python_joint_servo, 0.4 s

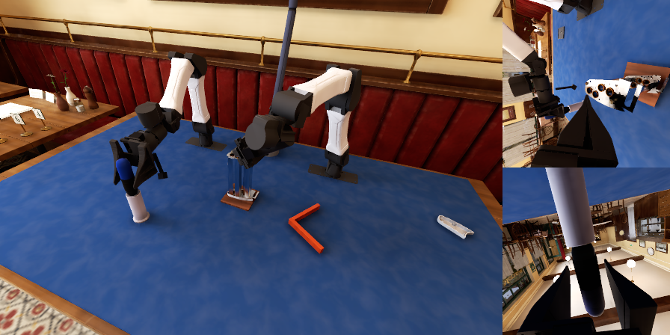R joints 5 8 129 -36 90 0, 558 -253 145, 98 10 -18, -10 100 0, 60. L joints 25 23 74 63 39 25, 354 3 207, -14 -79 -59, 10 58 -81, 0. Camera 900 226 560, -77 -26 -58, -35 94 4
right.servo_j([0.090, 0.131, 2.243, -0.625, 1.563, 0.002])
right.gripper.move(0.060)
left.servo_j([0.440, 0.400, 1.295, 1.101, 0.680, 0.434])
left.gripper.move(0.000)

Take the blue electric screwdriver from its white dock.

right.servo_j([0.095, 0.133, 2.243, -0.628, 1.570, 0.004])
right.gripper.move(0.024)
